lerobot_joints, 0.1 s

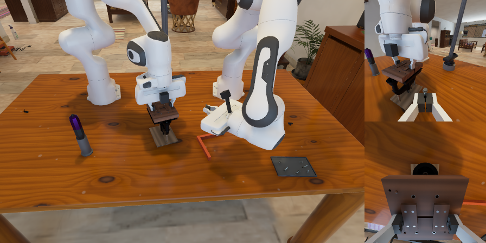R joints 36 3 10 143 -1 33 -151, 388 -24 165, 0 0 -100, -30 95 0, 65. L joints -2 33 6 117 51 107 25, 446 157 182, -70 -71 0, -71 70 0, 2. Camera 1118 3 669, -78 6 -63, 7 100 1
{"right_j1.pos": 36.1, "right_j2.pos": 3.1, "right_j3.pos": 9.6, "right_j4.pos": 143.2, "right_j5.pos": -1.3, "right_j6.pos": 33.4, "right_j7.pos": -150.8, "right_grip.pos": 81, "left_j1.pos": -1.8, "left_j2.pos": 33.3, "left_j3.pos": 5.6, "left_j4.pos": 116.7, "left_j5.pos": 51.3, "left_j6.pos": 107.3, "left_j7.pos": 24.7, "left_grip.pos": 2}

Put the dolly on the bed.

{"right_j1.pos": 36.0, "right_j2.pos": 3.3, "right_j3.pos": 9.6, "right_j4.pos": 143.3, "right_j5.pos": -1.4, "right_j6.pos": 33.1, "right_j7.pos": -150.7, "right_grip.pos": 70, "left_j1.pos": -1.8, "left_j2.pos": 33.3, "left_j3.pos": 5.6, "left_j4.pos": 116.7, "left_j5.pos": 51.2, "left_j6.pos": 107.3, "left_j7.pos": 24.7, "left_grip.pos": 0}
